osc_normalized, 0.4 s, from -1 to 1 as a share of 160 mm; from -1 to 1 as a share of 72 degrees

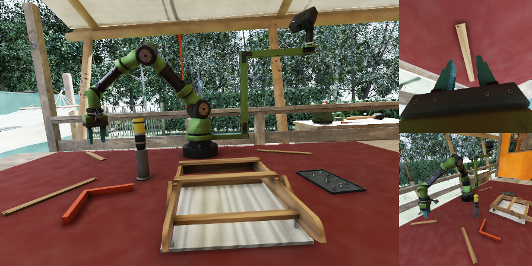R 19 -490 91, -13 -15 -98, 76 -65 0, 44. Camera 864 39 243, -99 -4 -16, -4 100 -5

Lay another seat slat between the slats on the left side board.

[-0.062, -0.073, -0.076, 0.000, 0.000, 0.000, 0.07]
